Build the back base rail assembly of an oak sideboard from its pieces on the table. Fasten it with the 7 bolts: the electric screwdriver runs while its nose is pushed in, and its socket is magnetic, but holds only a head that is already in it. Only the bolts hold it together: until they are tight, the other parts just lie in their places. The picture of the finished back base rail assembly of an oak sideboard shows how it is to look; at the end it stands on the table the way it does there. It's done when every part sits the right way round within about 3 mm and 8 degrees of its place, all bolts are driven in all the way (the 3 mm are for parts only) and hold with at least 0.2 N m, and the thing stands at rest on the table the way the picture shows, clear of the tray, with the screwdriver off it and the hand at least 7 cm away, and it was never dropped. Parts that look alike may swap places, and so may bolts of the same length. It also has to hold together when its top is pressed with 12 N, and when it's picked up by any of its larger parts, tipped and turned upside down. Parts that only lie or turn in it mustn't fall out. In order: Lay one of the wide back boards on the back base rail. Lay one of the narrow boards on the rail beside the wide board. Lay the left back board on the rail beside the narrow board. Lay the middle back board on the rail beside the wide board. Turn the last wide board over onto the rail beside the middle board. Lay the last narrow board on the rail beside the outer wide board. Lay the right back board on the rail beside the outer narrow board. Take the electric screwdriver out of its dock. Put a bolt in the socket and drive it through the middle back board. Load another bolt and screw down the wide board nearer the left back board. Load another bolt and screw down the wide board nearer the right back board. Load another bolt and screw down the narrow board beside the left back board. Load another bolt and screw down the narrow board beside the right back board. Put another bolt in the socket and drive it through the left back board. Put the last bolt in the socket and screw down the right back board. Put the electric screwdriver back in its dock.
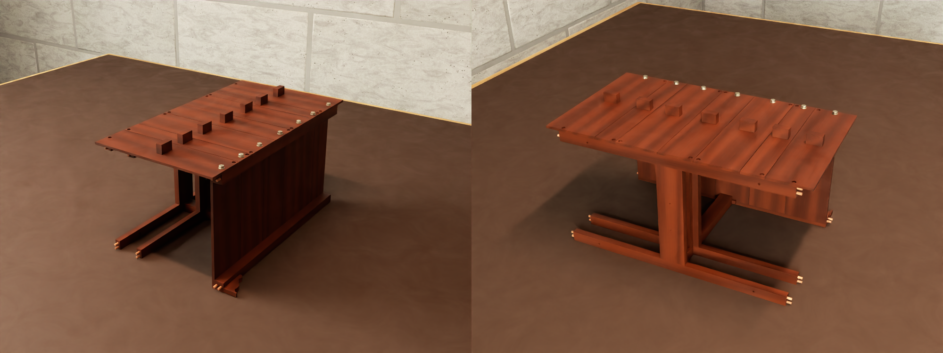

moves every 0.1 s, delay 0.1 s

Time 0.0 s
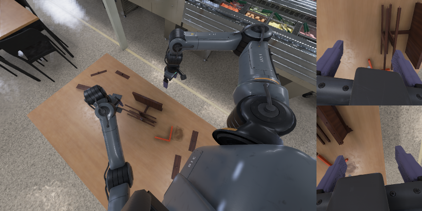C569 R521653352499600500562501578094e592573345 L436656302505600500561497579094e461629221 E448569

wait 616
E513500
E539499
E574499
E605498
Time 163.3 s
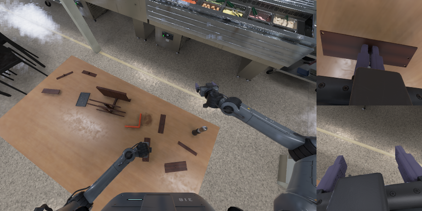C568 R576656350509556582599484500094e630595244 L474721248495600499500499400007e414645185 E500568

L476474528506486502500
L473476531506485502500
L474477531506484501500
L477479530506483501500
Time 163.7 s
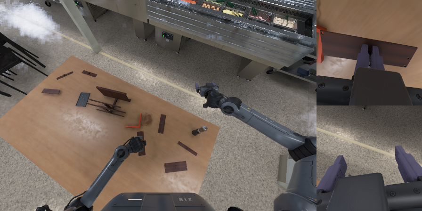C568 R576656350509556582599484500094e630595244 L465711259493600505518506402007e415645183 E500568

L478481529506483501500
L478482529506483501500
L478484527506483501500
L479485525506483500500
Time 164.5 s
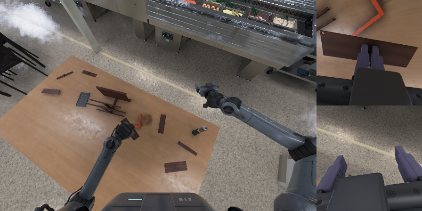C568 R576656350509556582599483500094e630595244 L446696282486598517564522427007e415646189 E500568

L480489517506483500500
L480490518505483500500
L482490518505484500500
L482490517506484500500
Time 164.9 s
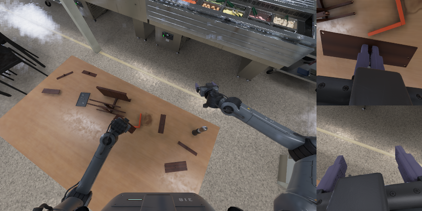C568 R576656350509556582599483500094e630595244 L437691290481596521581527447007e410646194 E500568

L482490516506484500500
L482490516506484499500
L483490517507483499500
L483489518507483499500
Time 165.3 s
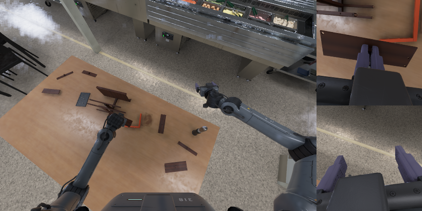C568 R576656350509556582599483500094e630595244 L429686299476594525592530475007e405644202 E500568

L482488518507484499500
L482488516507484498500
L482488516507484497500
L481487517507484497500
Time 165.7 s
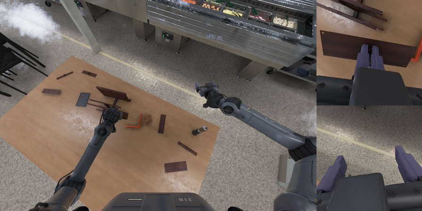C568 R576656350509556582599483500094e630595244 L422681305472592528595530498007e402643206 E500568

L482488517507485497500
L481489516507485497500
L481492516507484496500
L482495517507485496500
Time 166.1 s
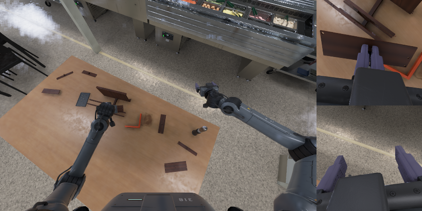C568 R576656350509556582599483500094e630595244 L414676313470590530594524524007e401642211 E500568

L482497518506485495500
L481498518506485494500
L481498518506485494500
L481499518505485493500
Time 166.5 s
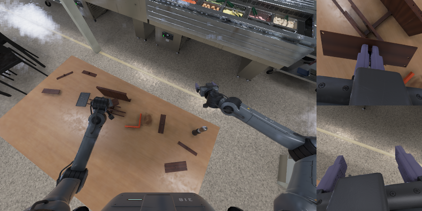C568 R576656350509556582599483500094e630595244 L405674321470590532587513547007e404643216 E500568

L482500519504485492500
L483502519503485492500
L483503518501485491500
L483504517500486490500
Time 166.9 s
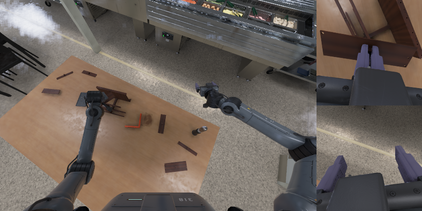C568 R576656350509556582599483500094e630595244 L396675330474592530572499569007e412644227 E500568

L485504517499486490500
L487504517498486491500
L488504517497487490500
L489504517495487490500
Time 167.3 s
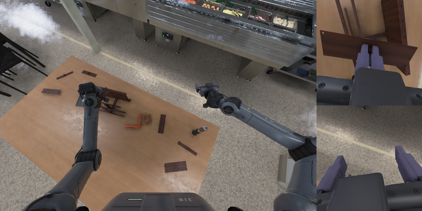C568 R576656350509556582599483500094e630595244 L390677338482596523555490583007e417640240 E500568

L490505516494487490500
L491506515494488490500
L493510512493488490500
L493512511493489491500
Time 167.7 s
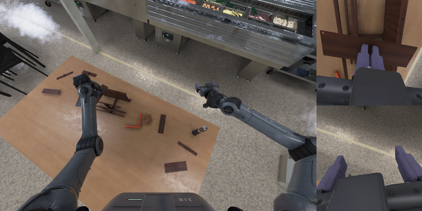C568 R576656350509556582599483500094e630595244 L386680345495599512537491593007e418631255 E500568

L493513509494491493500
L494514506495493495500
L497513503497496497500
L499510502
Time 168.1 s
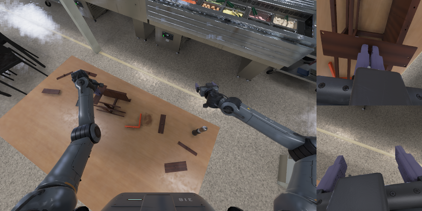C568 R576656350509556582599483500094e630595244 L383685348504600503524496597007e417623263 E500568

L500506501
hold
hold
hold
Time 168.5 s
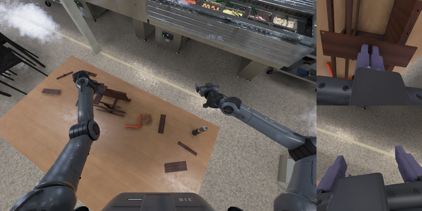C568 R576656350509556582599483500094e630595244 L383688349505600502523497597007e417622265 E500568

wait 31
L500501500
L500504499
L501507498
L501512498
L501514498
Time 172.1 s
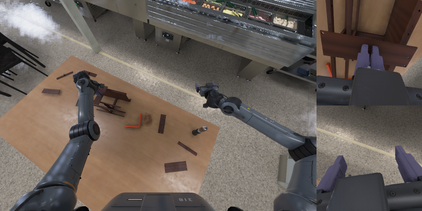C568 R576656350509556582599483500094e630595244 L383689348505600503523496597007e417622265 E500568

L501513499
L501511500
L500507500
L499503500
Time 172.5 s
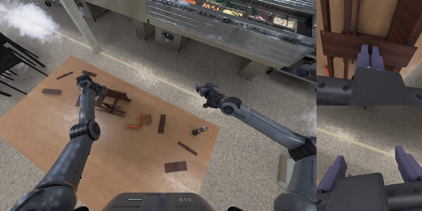C568 R576656350509556582599483500094e630595244 L384696348505600502523497597007e417621265 E500568

hold
hold
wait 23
L501500500
hold
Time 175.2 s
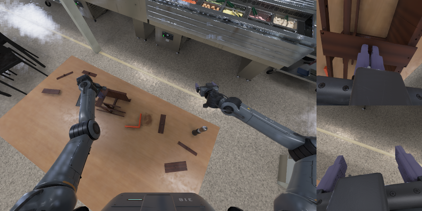C568 R576656350509556582599483500094e630595244 L383696348505600503523496597007e417621266 E500568

L501501500
L501501500
hold
L500501500
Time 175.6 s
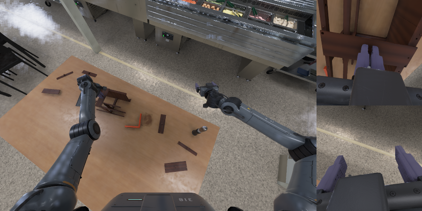C568 R576656350509556582599483500094e630595244 L384696348505600503523496597007e418621265 E500568

L500502500
L500503500
L500503500
hold
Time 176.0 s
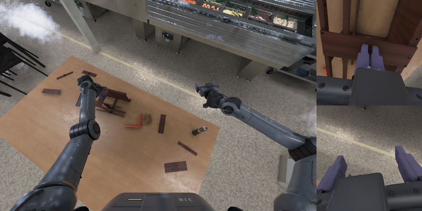C568 R576656350509556582599483500094e630595244 L384697348504600502523497597007e418621266 E500568

L501503499
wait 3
L501502500
hold
hold
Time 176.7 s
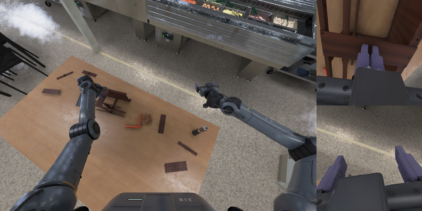C568 R576656350509556582599483500094e630595244 L384697348505600502523497597007e418621266 E500568

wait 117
L501502499500500500515
hold
hold
hold
hold
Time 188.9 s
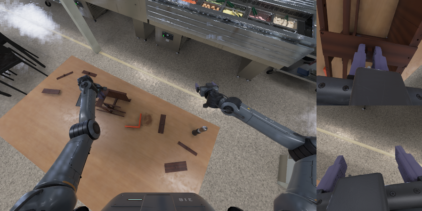C568 R576656350509556582599483500094e630595244 L384697348505600502523497597022e418621266 E500568

hold
R500500499 L500500500
R500501497499498498500 L500495500
R499502493497497496495 L501489501
R497503489496495494500 L501484501502502501500
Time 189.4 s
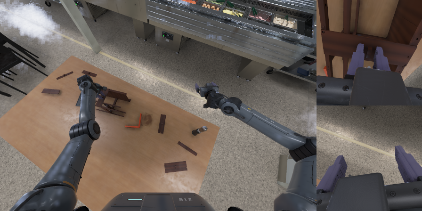C568 R576656348509557581598481503094e631595244 L384695348505600502523497597022e418622265 E500568

R496503486494492492489 L501482501503505503500
R496504481493490490500 L502483501504507505500
R495504480492490489484 L504485504506510507500
R494505478492489489500 L506487504507512508500
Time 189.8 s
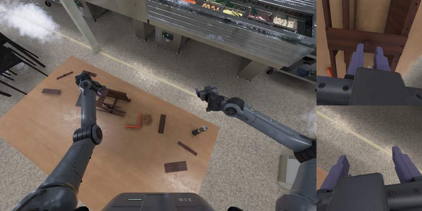C568 R574657341507563577594470517078e632593243 L385688349499600508532493595022e419626261 E500568

R495505478492489489494 L507488503508513508500
R495506477492489489500 L508488503508513508500
R495505477492489490495 L509489504507513509500
R496506478492488490500 L509488504507514509500
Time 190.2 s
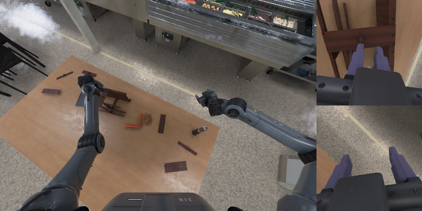C568 R572660330505572570582457538067e633591242 L388682350488597522553488584022e420635251 E500568

R496506478492488490495 L510489503507514508500
R495507477492488490500e501495503 L510489503507514508500
R495506478493487491494 L511488503508514509500
R496505477493487491500 L513487504508514509500
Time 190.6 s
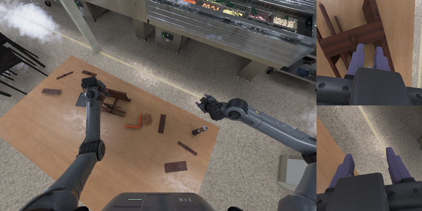C568 R571662321504577563567451556057e634590242 L392677352482593534570487571022e420638245 E500568

R496505476492487491495 L514488504507514508500
R495505478492487492500 L514488504507514508500
R494505479493487492494 L514488503507514508500
R495507477493487492500 L516488502507514508500
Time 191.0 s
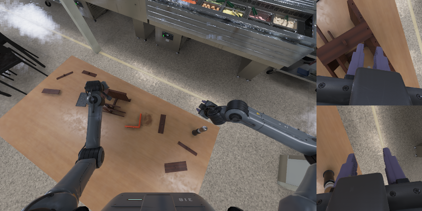C568 R570663311503584555548451573046e634588242 L399672353479586548584491553022e419642238 E500568

R494507477493486493495 L517487502507514508500
R494505477493486493500 L517488501507514509500
R495504477493486493495 L517488500508514508500
R496505477493486493500 L517488500508514508500
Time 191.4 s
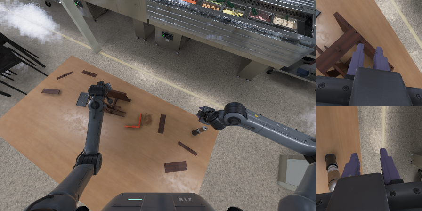C568 R568666300501589545522455587035e634588243 L407666354481576562595499530022e416644229 E500568

R497505477493486493494 L518488499507514508500
R496504477493486494500 L518488499507514508500
R495504477493485495495 L518488499508513507500
R496505476493485495500e499497503 L517489498507511506500
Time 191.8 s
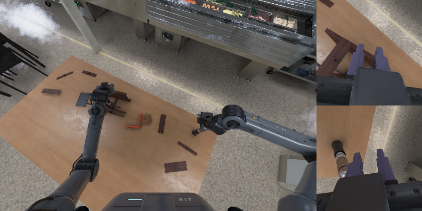C568 R567667291501593538502462593025e633588243 L414661354486568572599507513022e414645224 E500568

R496505475493485495500 L515490499506510505500
R495504476494485495500 L510493500504507503500
R495506475493485496500 L505497500502504502500
R495510475493485496500 L502499499
